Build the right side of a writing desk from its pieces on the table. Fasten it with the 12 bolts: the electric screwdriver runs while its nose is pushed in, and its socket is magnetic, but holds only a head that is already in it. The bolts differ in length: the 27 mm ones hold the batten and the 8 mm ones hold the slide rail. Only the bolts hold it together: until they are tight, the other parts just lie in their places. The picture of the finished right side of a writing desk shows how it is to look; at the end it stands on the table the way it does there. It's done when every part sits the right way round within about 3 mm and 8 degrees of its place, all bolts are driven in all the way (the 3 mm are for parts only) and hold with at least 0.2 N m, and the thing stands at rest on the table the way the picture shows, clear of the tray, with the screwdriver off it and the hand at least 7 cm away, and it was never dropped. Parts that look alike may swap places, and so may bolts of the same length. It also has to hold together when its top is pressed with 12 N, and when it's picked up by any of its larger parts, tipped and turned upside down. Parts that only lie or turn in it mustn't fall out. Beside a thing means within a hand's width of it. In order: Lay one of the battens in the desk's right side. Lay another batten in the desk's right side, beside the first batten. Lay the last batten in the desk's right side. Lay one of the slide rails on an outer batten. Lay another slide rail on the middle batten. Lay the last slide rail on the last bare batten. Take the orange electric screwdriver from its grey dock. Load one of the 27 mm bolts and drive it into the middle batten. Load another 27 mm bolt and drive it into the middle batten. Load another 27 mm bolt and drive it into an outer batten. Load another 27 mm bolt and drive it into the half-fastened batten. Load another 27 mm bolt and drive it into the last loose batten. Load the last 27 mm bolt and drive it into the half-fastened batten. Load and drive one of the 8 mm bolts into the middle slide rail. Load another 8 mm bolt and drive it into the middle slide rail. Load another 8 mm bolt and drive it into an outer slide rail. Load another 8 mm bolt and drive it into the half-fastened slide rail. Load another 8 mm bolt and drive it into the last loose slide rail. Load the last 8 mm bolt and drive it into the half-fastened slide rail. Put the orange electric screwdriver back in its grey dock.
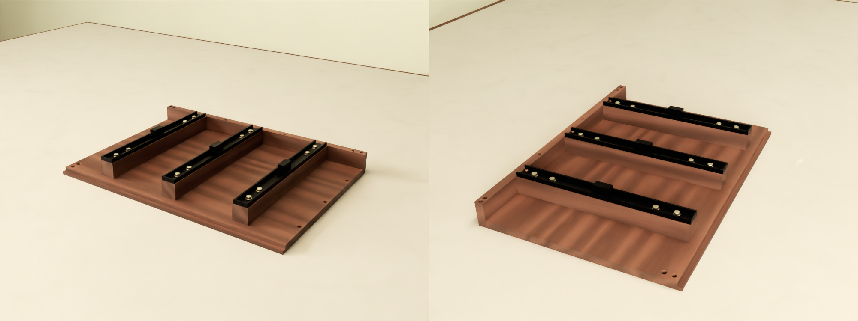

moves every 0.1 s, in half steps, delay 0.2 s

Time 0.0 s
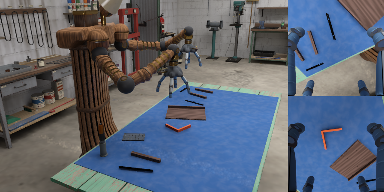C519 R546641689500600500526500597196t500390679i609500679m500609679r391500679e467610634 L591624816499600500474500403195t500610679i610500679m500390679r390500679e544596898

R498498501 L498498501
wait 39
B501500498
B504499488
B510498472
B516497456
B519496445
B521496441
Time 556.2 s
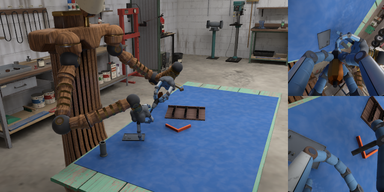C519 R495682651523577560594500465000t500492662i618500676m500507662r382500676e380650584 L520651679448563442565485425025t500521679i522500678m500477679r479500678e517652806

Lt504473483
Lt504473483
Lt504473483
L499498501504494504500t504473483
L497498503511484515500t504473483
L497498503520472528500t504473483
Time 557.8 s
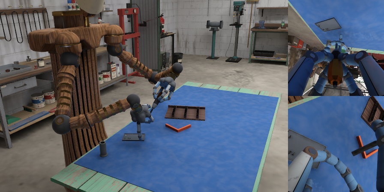C519 R495682651522577560594500465000t500492662i618500676m500507662r382500676e381650584 L520652680448560440574567502025t500521679i522500678m500477679r479500678e517651809

Lt504473483
Rm500496498 Lt503473483
Lt503473483
Lt503473483m500538474
Lt503473483
Lt503473483
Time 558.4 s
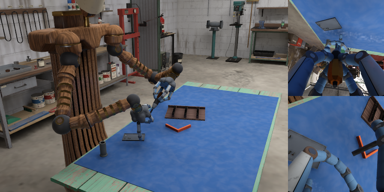C519 R495682651522577560594500465000t500492662i618500676m500507662r382500676e381650584 L520652680447560440573568503025t500521679i522500678m500477679r479500678e517651809

Lt503473483
Lt503473483
Lt503473483
Lt503473483
Lt503473483
Lt503473483
Lt503473483
Lt503473483
Lt503473483
Rt500503497 Lt503473483
Lt503473483
Lt503473483
Lt503473483
Lt503473483
Lt503473483
Lt503473483
R503494506 Lt503473483
R509486510 Lt503473483
R516482512 Lt503473483i469500480
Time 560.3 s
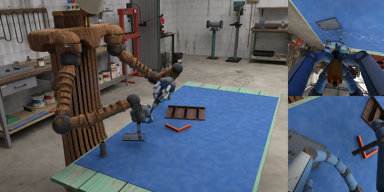C519 R495682651522577560594500465000t500492662i618500676m500507662r382500676e381650584 L520652680447560440573568503025t500521679i522500678m500477679r479500678e517651809

R519484512 Lt503473483
R515486513 Lt503473483
R508488512 Lt503473483
R501490507 Lt503473483
Lt503473483
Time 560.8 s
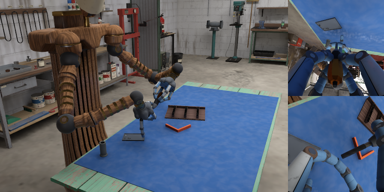C519 R500678655522577560594500465000t500492662i618500676m500507662r382500676e387648583 L520652680447560440573568503025t500521679i522500678m500477679r479500678e517651809

Lt503473483
Lt503473483
Lt503473483
Lt503473483
Lt503473483
R500496503 Lt503473483
R501494507 Lt503473483
R501494507 Lt503473483
